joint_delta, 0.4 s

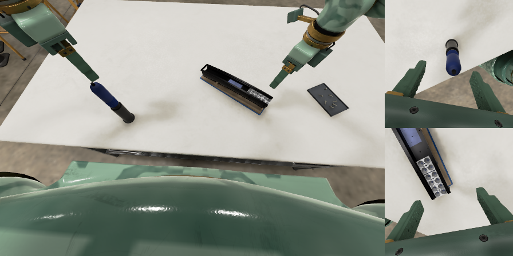R joints 124 53 -117 108 -109 93 -21, 495 -274 152, 0 0 -100, 70 -71 0, 85. L joints 118 67 -86 127 150 -126 64, 400 282 251, 1 1 -100, -67 -74 -1, 70. Torso joints 237. Base. Camera 166 4 485, 36 2 -93, 7 -100 0

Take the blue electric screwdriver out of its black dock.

R500499500499500500499500 L527525478544507518624500 B500500500
